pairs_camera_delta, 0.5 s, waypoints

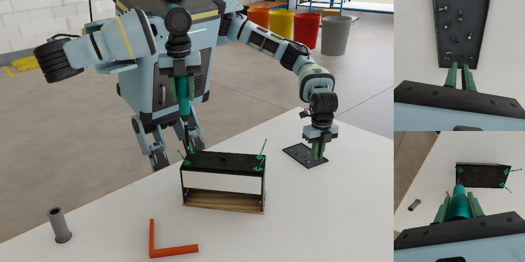R -39 -97 937, 7 88 46, 100 -7 -1, 36. L 434 88 1202, 6 87 48, 96 -18 20, 12. Base. Camera 716, -7 -88 -48

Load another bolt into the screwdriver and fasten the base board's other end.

R: position x=+1 y=+18 z=+10 rotation rx=-0.1 ry=+0.1 rz=-0.1 grip=-36 | L: position x=+1 y=-1 z=+0 rotation rx=-0.2 ry=+0.2 rz=-0.3 | base forward=+0 left=+0 turn_left=+0.0
